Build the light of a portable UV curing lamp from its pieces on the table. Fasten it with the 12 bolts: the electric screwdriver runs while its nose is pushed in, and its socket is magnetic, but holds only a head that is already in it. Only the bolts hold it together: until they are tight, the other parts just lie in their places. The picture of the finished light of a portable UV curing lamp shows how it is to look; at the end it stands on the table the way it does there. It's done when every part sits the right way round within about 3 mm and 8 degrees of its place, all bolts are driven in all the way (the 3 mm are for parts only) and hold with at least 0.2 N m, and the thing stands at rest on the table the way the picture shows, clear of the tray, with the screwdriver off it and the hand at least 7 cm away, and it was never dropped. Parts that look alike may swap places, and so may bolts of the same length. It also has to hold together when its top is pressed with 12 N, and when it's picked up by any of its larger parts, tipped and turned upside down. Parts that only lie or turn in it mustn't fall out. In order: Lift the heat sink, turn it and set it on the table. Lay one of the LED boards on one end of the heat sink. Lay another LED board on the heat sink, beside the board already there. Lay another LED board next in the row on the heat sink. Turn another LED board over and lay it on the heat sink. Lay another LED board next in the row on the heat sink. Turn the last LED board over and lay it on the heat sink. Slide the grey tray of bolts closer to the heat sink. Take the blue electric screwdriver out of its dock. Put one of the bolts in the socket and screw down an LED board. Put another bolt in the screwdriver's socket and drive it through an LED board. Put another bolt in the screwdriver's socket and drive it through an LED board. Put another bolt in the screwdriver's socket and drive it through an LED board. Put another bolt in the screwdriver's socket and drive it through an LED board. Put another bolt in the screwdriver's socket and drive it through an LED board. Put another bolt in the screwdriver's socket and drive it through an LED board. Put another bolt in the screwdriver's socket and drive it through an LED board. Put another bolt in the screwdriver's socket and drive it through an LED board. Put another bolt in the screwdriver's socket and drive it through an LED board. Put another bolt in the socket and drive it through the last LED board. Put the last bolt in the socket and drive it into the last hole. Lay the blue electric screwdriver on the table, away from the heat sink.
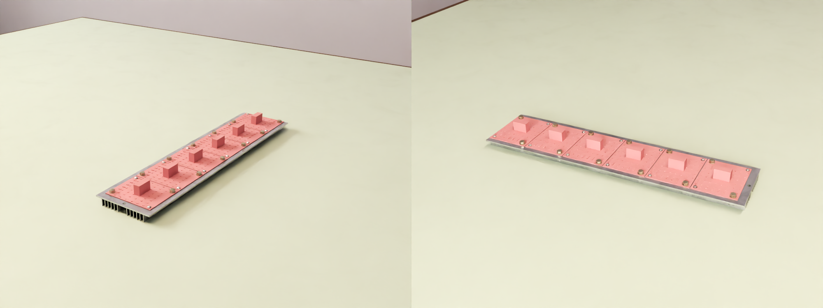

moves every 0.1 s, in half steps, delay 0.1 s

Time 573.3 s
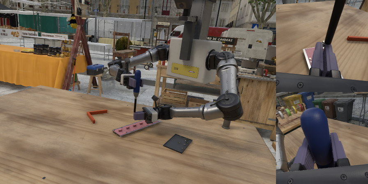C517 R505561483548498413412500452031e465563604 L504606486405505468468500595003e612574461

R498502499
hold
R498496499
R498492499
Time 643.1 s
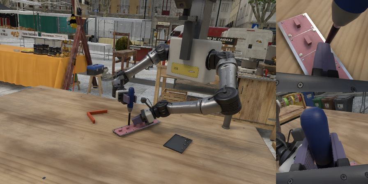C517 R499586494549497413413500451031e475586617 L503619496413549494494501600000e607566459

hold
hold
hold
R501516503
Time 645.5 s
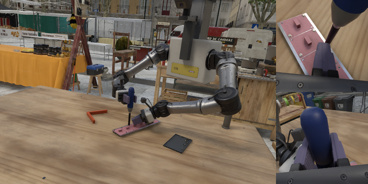C517 R499586494549497413413501451031e475586617 L503619496413549494494501600000e607566459

hold
hold
hold
hold
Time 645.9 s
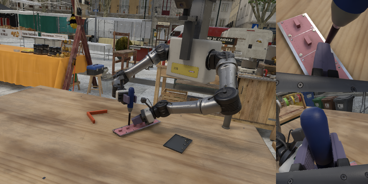C517 R499586494549497413413501451031e475586617 L503619496413549494494501600000e607566459

hold
R500516504
R499510506
R497506505
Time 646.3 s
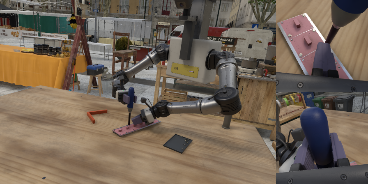C517 R499586494549497413413501451031e475586617 L503619496413549494494501600000e607566459

R497500505
R498496504
R498498504
R498500504
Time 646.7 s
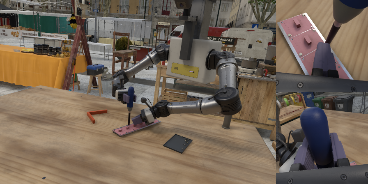C517 R499585495548497413413501451031e474585617 L503619496413549494494501600000e607566459

hold
hold
R498502504
R498504504
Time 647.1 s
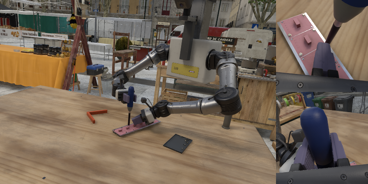C517 R499585495548497413413501452031e474585617 L503619496413549494494501600000e607566459

hold
R495504504
R496504503
R496504500
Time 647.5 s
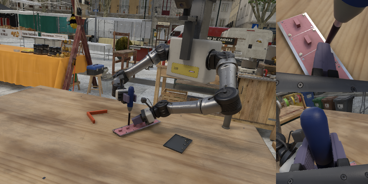C517 R499585495549496413413501451031e475585617 L503619496413549494494501600000e607566459

R498504499
R500504500
R503504504
R503504506
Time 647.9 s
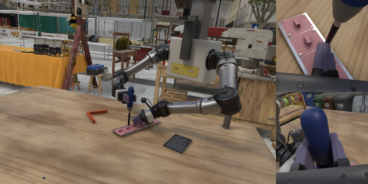C517 R499585494549497413413501451031e474585617 L503619496413549494494501600000e607566459

R501504507
R496504507
R495506504
R497508501
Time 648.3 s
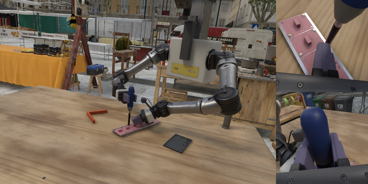C517 R499585495548496413413500452031e475586617 L503619496413549494494501600000e607566459

hold
R499508502
R500510504
R500512504
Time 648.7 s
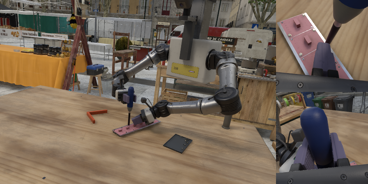C517 R499585495548497413413501451031e475585617 L503619496413549494494501600000e607566459

R503512504
Re493490501
R503510504
hold
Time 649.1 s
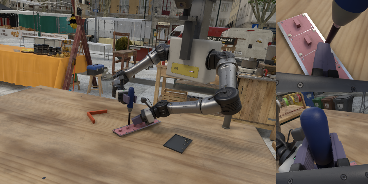C517 R499586494548497413413500452031e475585617 L503619496413549494494501600000e607566459

hold
R500512504
R500512504
hold
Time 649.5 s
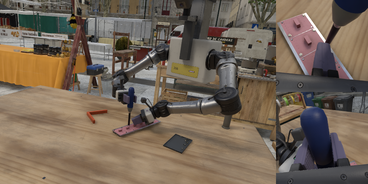C517 R499586495549497413413500451031e474585617 L503619496413549494494501600000e607566459

hold
hold
hold
R502508501
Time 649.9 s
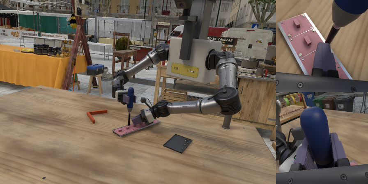C517 R499587495549497413413500451031e475586617 L503619496413549494494501600000e607566459

hold
R498508504
hold
R503510504
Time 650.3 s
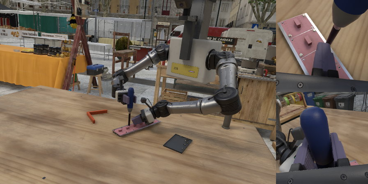C517 R499587495549497413413502451031e474585617 L503619496413549494494501600000e607566459

hold
hold
hold
hold
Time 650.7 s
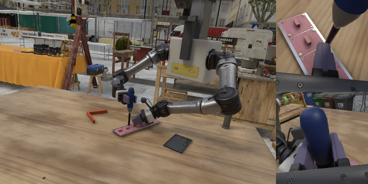C517 R499587495549498413413501451032e474584617 L503619496413549494494501600000e607566459

hold
R502510501
hold
hold
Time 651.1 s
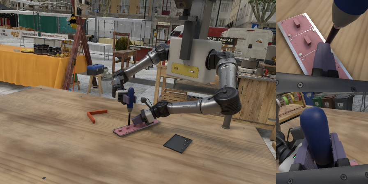C517 R499587495549498413413501451032e474585617 L503619496413549494494501600000e607566459

R501510503
hold
hold
hold
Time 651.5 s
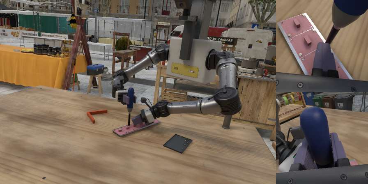C517 R499587495549498413413501451032e474585617 L503619496413549494494501600000e607566459

hold
hold
hold
hold
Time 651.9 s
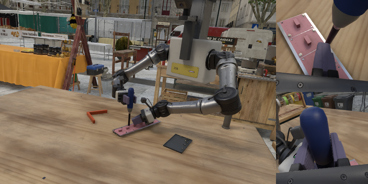C517 R499587495549498413413501451032e474585617 L503619496413549494494501600000e607566459

hold
hold
hold
hold
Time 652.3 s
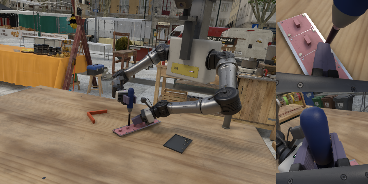C517 R499587495549498413413501451032e474585617 L503619496413549494494501600000e607566459

R500508500
hold
hold
hold
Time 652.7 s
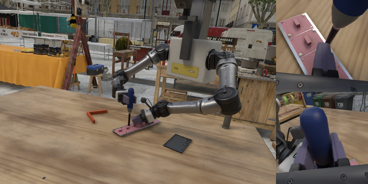C517 R499587495549498413413501451032e474585617 L503619496413549494494501600000e607566459

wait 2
R499504502
R500500500
R500496500
R498496499
R498498499
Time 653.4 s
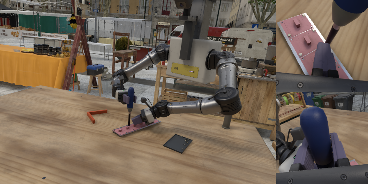C517 R499586495549498413413501451032e474584617 L503619496413549494494501600000e607566459

hold
R501506498
R503510499
R503512499
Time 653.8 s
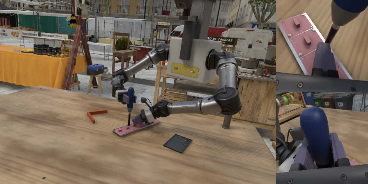C517 R499587494549499413413501451032e474584617 L503619496413549494494501600000e607566459

R502512501
hold
hold
hold
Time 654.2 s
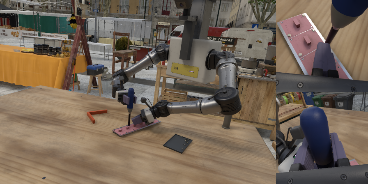C517 R499587495549498413413501451032e474585617 L503619496413549494494501600000e607566459

hold
hold
hold
hold
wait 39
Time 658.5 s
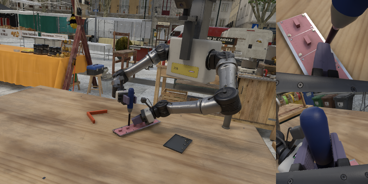C517 R499587495549498413413501451032e474585617 L503619496413549494494501600000e607566459

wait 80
R501500498
R498488499
R500472500
R500458500
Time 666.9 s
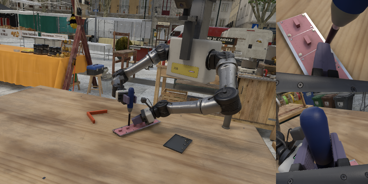C517 R499586494549499413413501451032e473584617 L503619496413549494494501600000e607566459

R498436499
R498430499 L500506500501500498500
R500436500 L500496500509498496500
R502452501 L500480500518492491514
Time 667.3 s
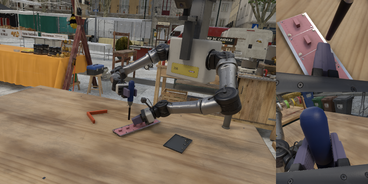C517 R499575494548498412412500452032e469577616 L503619496413549494494500600000e607566459

R500474500 L510464494537482485510
L524458483556472479500
L555472468570462473500
L581492457576456467500
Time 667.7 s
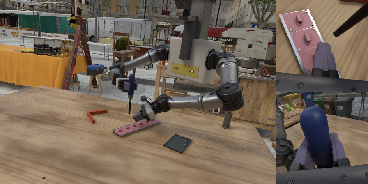C517 R499569494548498413412500452032e467572616 L505613495419558498481477595002e608559456

L597504449575450465500
L597506444572446461500
L596506442569440459500e575452483
L596504442565436457500
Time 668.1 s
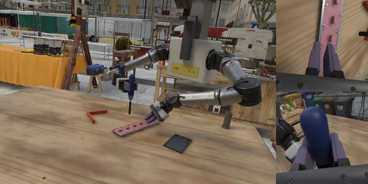C517 R499569494548498413413500452032e467572616 L524612486434575508443443559010e624550451

L598506443559434456500
L599506444554432454500
L599504444548430451500
L599502444545428449500
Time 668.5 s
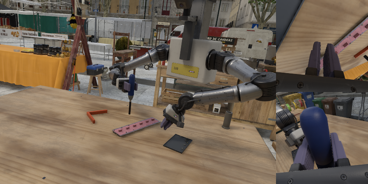C517 R499569494548498413413500452032e467572616 L544613475453587517412453499010e639543449

L594508445538428448500e546480503
L586516452531430449500
L552530473519454465500
L519544494
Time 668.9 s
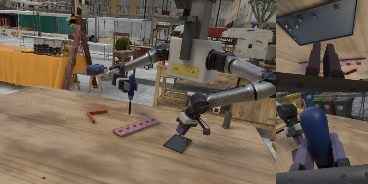C517 R499569494548498413413500452032e467572616 L563613464475594525417492444010e649540450

L499544506
L495532506498500499500
hold
L498506499
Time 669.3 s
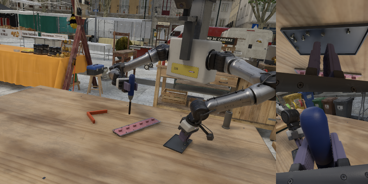C517 R499569494548498413413500452032e467572616 L565621464479594526422499438010e648543450

L501502498500500500500
hold
L500500500
hold
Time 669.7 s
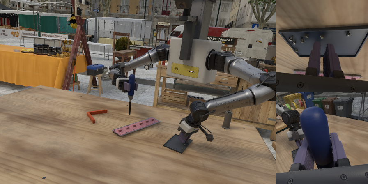C517 R499569494548498413413500452032e467572616 L565622464479594525422499438010e647543450

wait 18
L500504500
L500510504
L501514507
L499514506
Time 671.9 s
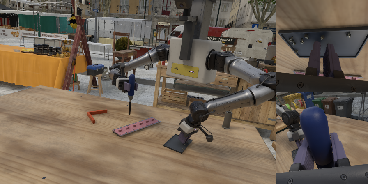C517 R499569494548498413413500452032e467572616 L565623465479594525422499438010e647544450

L498512504
L496508503
L496506503
L497504501
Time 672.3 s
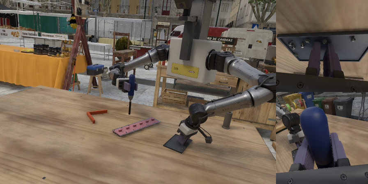C517 R499569494548498413413500452032e467572616 L564625466479594525422499438010e646545450

hold
hold
L500500500500500500497
hold
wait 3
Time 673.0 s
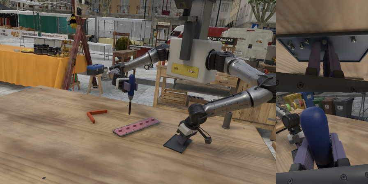C517 R499569494548498413413500452032e467572616 L564626466479594525422499438009e646545450

L498500499500500500497
hold
hold
hold
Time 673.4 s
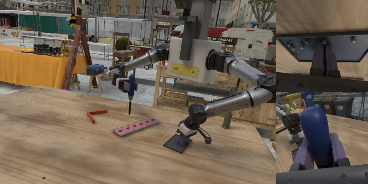C517 R499569494548498413413500452032e467572616 L564626466479594525422499438002e646545450

hold
L500500500500500500509
hold
hold
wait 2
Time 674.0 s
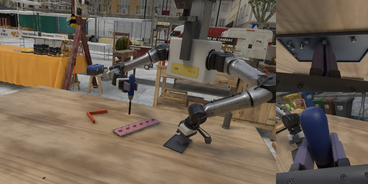C517 R499569494548498413413500452032e467572616 L564626466479594525422499438002e646545450

hold
L500500500500500500509
hold
hold
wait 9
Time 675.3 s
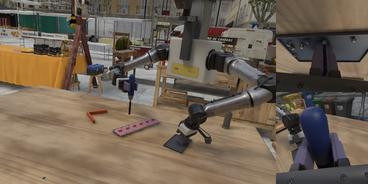C517 R499569494548498413413500452032e467572616 L564626466479594525422499438003e646545450

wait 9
R500498500
R513488498 L498490499496508507500
R528474494 L496474500490518515500
R549456487 L494450499477538526500e529472501
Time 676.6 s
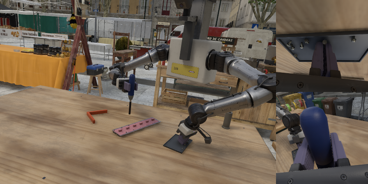C517 R500568494549498413413500451032e466572616 L564625466478594525421498439003e646545450

R566442485 L492430498465554536500
R566442487 L479426509453568543500
R550458490 L464438526443574545500
R527476496 L442460546435576543500
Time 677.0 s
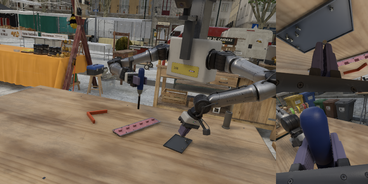C517 R512558492548498413412500452032e463560610 L562613466463592514409467475003e654540451

L424476560430574540500
L416488567423570534500
L415490568419566530500
R500498500 L417490567413560524500
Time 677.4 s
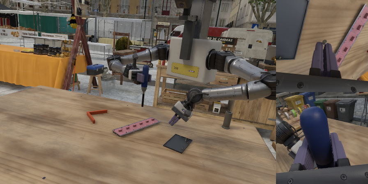C517 R515555491548498413413500452032e462556607 L548607477441581495426449544003e646543450

L420486567410556521500
L421486560419546516500e384524510
L421492551433534512500
L425498535458518507500
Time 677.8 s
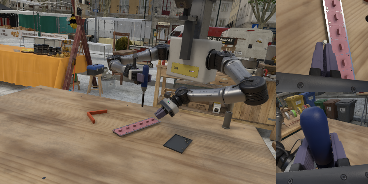C517 R515555491548498413413500452032e462556607 L531605490425562478460484590003e624550451

L433500524
L451502513
L468502506
L486502502
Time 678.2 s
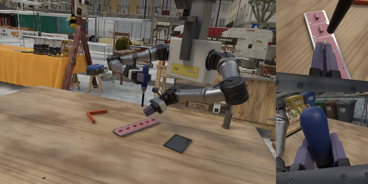C517 R515555491549498413413500451032e462556607 L517605496421555473468500595003e608552454

hold
L500500500
hold
hold
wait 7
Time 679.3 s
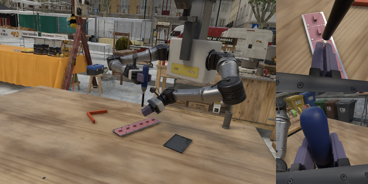C517 R515555491548498413413500451032e462556607 L516605496421556473468500595003e606552455

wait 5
R500500500
R498506504
R495514509
R495518509
R497518505
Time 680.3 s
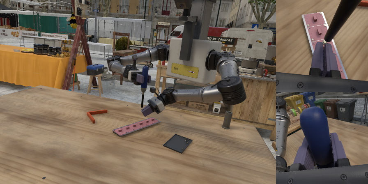C517 R515557492549498413413500451032e462557608 L516605496421556473468500595003e606552455

R497514501
R498512499
L497500501497500510500
R500504500 L495498502493500521500
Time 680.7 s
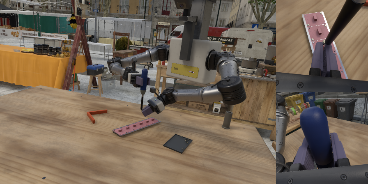C517 R514560493548498413413500452032e463561610 L516605496421555473468500595003e606552455

R500504500 L496498500490500528500
L495498497489500530500
L495498497488500532500
R500504500 L495498497490500533500
